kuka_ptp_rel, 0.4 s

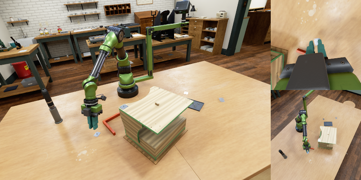R joints 18 29 -27 108 15 38 -30, 351 -298 832, 20 -16 -97, -65 -76 0, 15. Camera 957 -238 1350, -83 26 -50, 35 93 -9

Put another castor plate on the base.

PTP_REL {A1 0.39, A2 0.55, A3 0.47, A4 0.19, A5 0.72, A6 -0.87, A7 -0.20}
